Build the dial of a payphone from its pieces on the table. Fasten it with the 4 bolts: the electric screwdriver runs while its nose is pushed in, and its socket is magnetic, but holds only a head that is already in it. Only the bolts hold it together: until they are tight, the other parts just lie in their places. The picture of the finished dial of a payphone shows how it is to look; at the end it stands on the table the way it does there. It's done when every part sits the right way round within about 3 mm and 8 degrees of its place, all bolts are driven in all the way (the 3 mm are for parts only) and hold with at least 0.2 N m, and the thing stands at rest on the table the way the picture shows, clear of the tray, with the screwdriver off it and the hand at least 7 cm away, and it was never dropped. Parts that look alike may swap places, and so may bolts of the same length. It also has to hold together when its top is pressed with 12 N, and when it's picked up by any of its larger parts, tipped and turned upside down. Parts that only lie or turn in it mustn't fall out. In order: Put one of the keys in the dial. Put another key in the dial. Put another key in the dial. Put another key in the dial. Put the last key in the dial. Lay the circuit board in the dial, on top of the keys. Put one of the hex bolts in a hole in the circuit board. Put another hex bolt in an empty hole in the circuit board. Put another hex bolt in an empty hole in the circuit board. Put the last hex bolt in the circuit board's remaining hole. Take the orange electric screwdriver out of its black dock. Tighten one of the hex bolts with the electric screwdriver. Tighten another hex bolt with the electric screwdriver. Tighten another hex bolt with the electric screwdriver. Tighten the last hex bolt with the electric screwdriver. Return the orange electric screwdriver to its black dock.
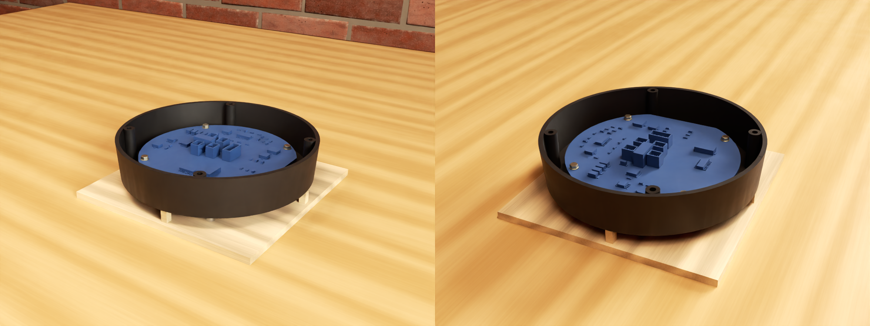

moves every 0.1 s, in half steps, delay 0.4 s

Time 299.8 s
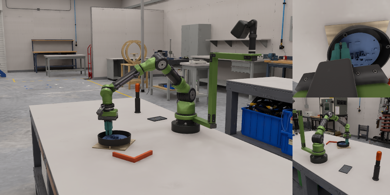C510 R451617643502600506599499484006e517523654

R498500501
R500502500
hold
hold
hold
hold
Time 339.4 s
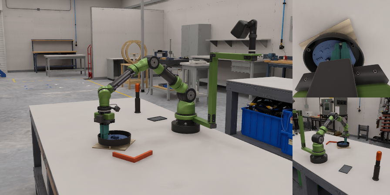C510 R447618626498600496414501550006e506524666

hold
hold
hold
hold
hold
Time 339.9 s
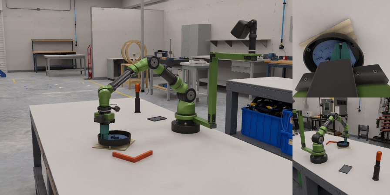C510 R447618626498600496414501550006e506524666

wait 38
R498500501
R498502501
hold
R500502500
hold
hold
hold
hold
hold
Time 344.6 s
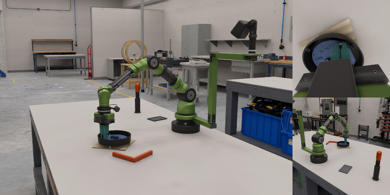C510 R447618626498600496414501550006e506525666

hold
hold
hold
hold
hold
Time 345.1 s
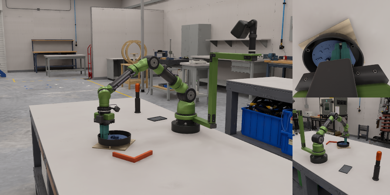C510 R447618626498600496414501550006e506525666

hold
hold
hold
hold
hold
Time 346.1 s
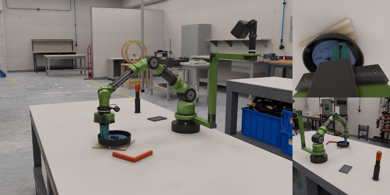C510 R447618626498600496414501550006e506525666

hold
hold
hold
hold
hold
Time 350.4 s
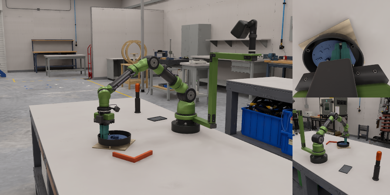C510 R447618626498600496414501550006e506525666

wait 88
R500500500500500500514
R500500500500500500505
hold
hold
hold
hold
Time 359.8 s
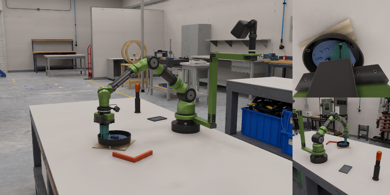C510 R447618626498600496414501550006e506525666

R500498500
R500484500
R500468500500500500513
R504466512
R508474529503498500500
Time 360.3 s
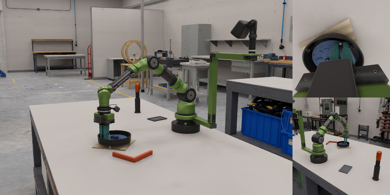C510 R447618626498600496414501550011e506525666

R513482552504496499500
R522488573
R525496588504496499500
R528500596506496498500
R528504599506496498500
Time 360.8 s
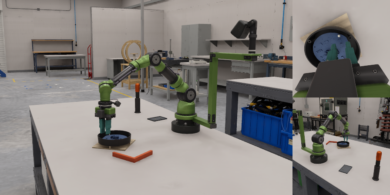C510 R448611631498600497413500549024e508521668

R529504600506494498500
R529506600508494497500
R528506599508494497500
R529504598508494497500
R532502598508494497500
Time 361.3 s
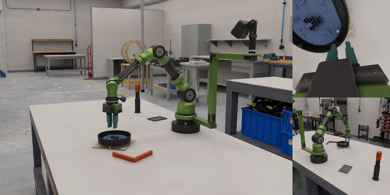C510 R456611656499600501411499546024e515511679

R535504598508494497500
R536506597508494497500
R538504596508494497500
R541504596509494499500
R542506595509494499500
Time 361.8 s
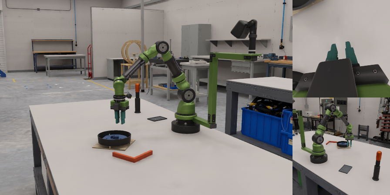C510 R464612683501600508409498541024e521505689

R544506594508494497500
R547506592508492497500
R552506588508492497500
R554506584508494497500
R557506585508494497500
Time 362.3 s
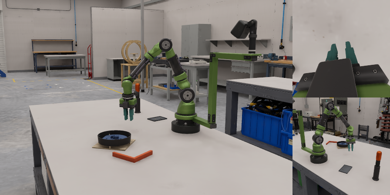C510 R475614709502599515406497535024e527501696

R563506583508494497500
R567506578508494497500
R572508574506496495500
R576508570506496495500
R577506568508494497500
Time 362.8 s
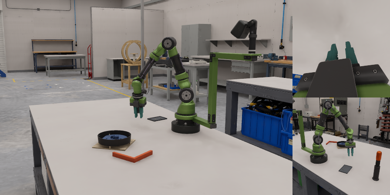C510 R490615733504598521404498528024e533499702

R576506566506494498500
R566508560505496496500
R558508552
R547508540503498498500
R535508531
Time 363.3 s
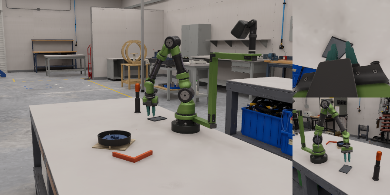C510 R510617753505596527403499523024e538498706

R525508524
R517508517503500500500
R509510509
R504512502
hold
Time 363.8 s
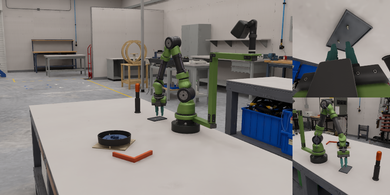C510 R524620765506595530402500521024e539499711

R500502500
hold
hold
hold
hold
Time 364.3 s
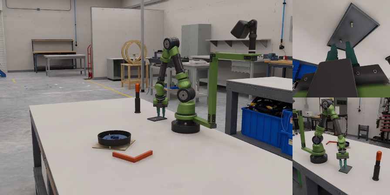C510 R526622767506595531402500521024e537500713

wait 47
R500500500500500500488
R499502498499494498500
R497506500499486498500
R497510500499486498500
R499512498e482506503
R500508500500498500500
R500506500
R500504500
hold
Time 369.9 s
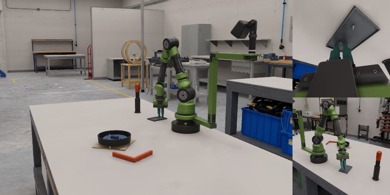C510 R525624767505595530401501513012e536500715

hold
R500500500500500500488
hold
hold
hold
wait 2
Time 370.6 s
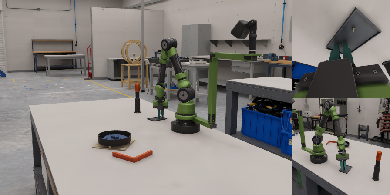C510 R525625766505595530401501513012e534501715

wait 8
R499496498
R495484496
R482476489500502500500
R462476476500506500500
R444482461500508500500
R427492447500512500500
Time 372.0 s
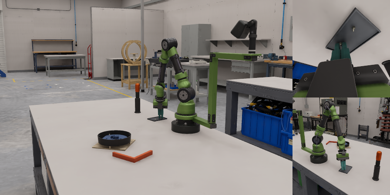C510 R525624766505595530401501513006e534501715

R418498439500514500500
R417500434500514500500
R420500432500516500500
R426500426498516501500
R432502421498516501500
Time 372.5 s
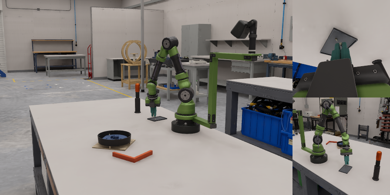C510 R510619756507595530402501521006e535499707

R435502418500516500500
R441502419500514500500
R448504426498512501500
R455508439498510501500
R465510452500506500500
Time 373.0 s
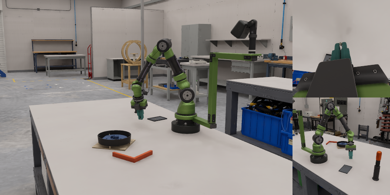C510 R490619736512595529406501535006e526502699

R477514465500504500500
R487518479
R491518491
R496516498
R500512500
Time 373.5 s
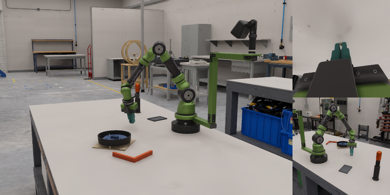C510 R478621719514595528410501544006e518506692

hold
R500502500
hold
hold
hold
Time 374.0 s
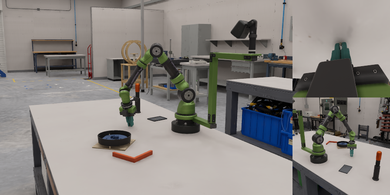C510 R476625717514595528410501544006e514509690

hold
R500500500500502500515
R500500500500502500506
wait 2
R500500500500500500514
R500496500
R500490500503500498500
R500488500511498495500e499504476
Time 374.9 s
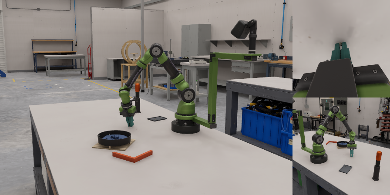C510 R476625717515595527411501545010e514509690

R499488498522498489500
R498486497533500484500
R499484498543500478500
R499484498549500476500
R499486496551500475500
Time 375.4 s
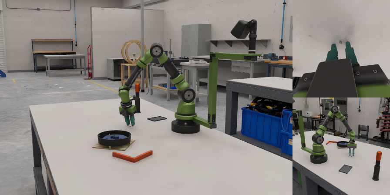C510 R476624717516594531411501545024e515509688

R499488496543500478500
R498490497537498483500
R498494497529498486500
R498502497523500488500
R499506498520500490500
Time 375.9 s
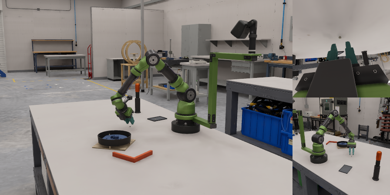C510 R476620716533569564411501545024e507521671

R500506500516500491500
R500506500509500496500
R500510500
R500508500
hold
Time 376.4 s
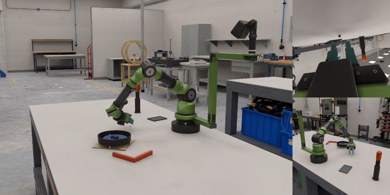C510 R475619715540545580411500545024e502534661

hold
hold
hold
hold
hold
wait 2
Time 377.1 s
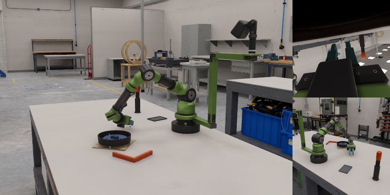C510 R475621715541541582411500545024e501537659

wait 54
R500500500500500500488
R501504502
R500508503500502500500
R500510503
R500512500
R500510500
R500506500
hold
hold
R500500500501500502488
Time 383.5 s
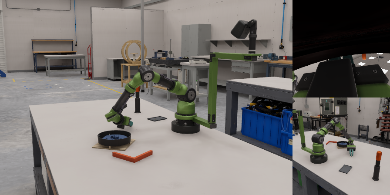C510 R476623715542541581411500546012e500539659

hold
hold
hold
hold
hold
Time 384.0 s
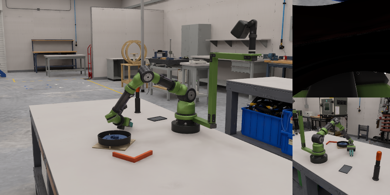C510 R476624715541541581411500546012e500539659

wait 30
R500498500499500498500
R499484498495498496500
R499470491488496494500
R497462475480492490500
R496462458471486484500
R496470441460480480500
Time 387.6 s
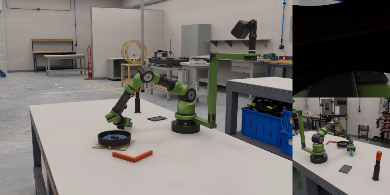C510 R476623715542541581411500546006e500539659

R494476430453474477500
R493484426451470477500
R496490426451466477500
R496494426450462479500
R494496428450460482500
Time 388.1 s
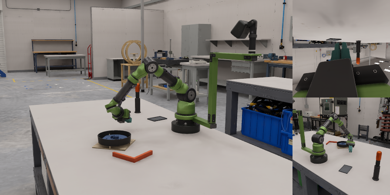C510 R475614707538554575408520533006e506526663

R495498429451458484500
R495498429452456488500
R494498428454454491500
R491496427455452493500
R493496423458452496500
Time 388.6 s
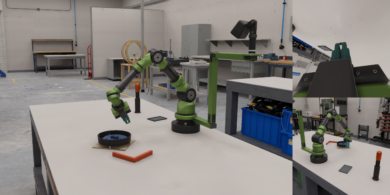C510 R473611686530578555411544485006e513516671

R495494422458452501500
R495496419460452502500
R495496419464452504500
R497498425470460507500
R497502435478468507500
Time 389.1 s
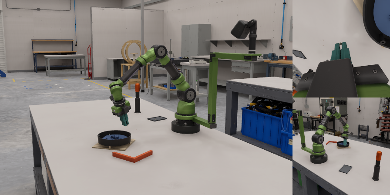C510 R471611666518594528434533433006e517510677

R498506450484476505500
R498512464488484504500
R500518480
R501522494498498501500
R500520500
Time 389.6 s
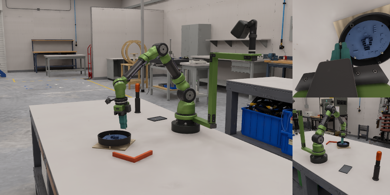C510 R470610645508600504467506406006e518508680

R501516502
hold
R500502500
hold
hold
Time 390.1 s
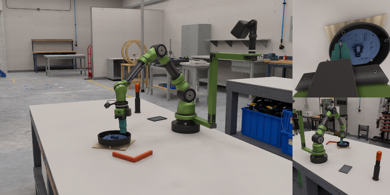C510 R470614640506600499474500403006e516510679

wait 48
R500504500
R500508497
R502508499
R500506500
R498504501
R497502500
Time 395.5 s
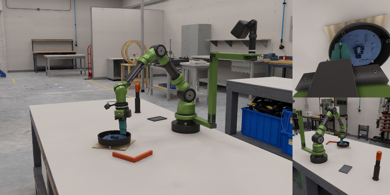C510 R470616640506600499474500403006e516510679

R500502500
hold
hold
R500500500
hold
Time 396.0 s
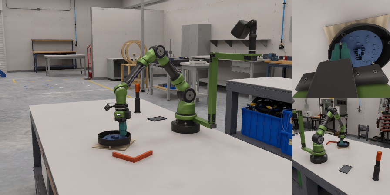C510 R470617640506600499474500403006e515511679

R500502500
hold
hold
hold
hold
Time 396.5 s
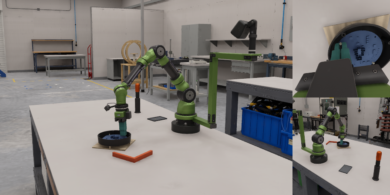C510 R470618640506600499474500403006e515511679

hold
hold
hold
hold
hold
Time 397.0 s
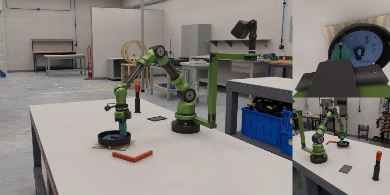C510 R470618640506600499474500403006e515511678

hold
hold
hold
hold
hold
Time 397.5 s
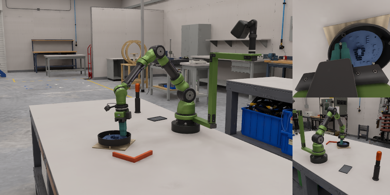C510 R470618640506600499474500403006e515511678

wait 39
R500502500
R500504500
R500504500
hold
hold
hold
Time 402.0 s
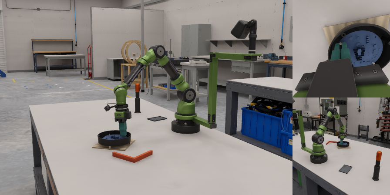C510 R470618640506600499474500403006e515511678

hold
hold
hold
hold
hold
